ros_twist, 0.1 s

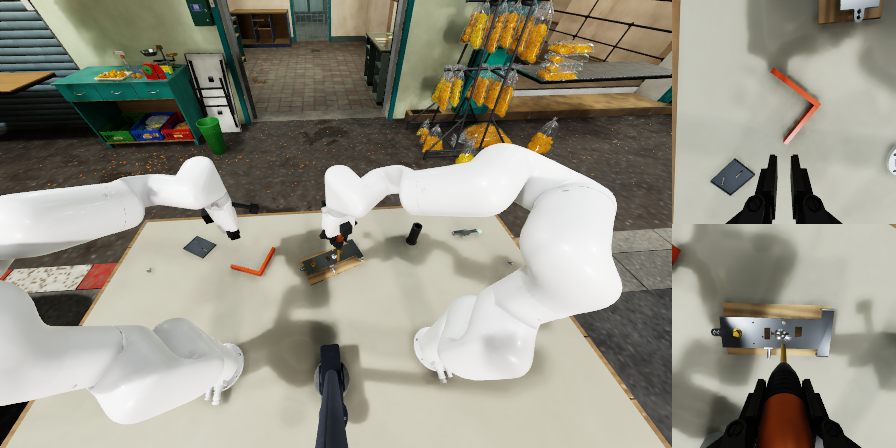R 382 -51 191, 4 -1 -100, 39 -92 2, 36. L 430 311 198, 0 0 -100, -96 -28 0, 13. Camera -83 -6 805, 65 -5 -76, -8 -100 0

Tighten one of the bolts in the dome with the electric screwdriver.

right_twist: {linear: {x: 0.013, y: -0.002, z: -0.003}, angular: {x: 0.01, y: 0.08, z: -0.04}}
right_gripper: {position: 0.020}
left_twist: {linear: {x: 0.000, y: 0.000, z: 0.000}, angular: {x: 0.00, y: 0.00, z: 0.00}}
left_gripper: {position: 0.013}
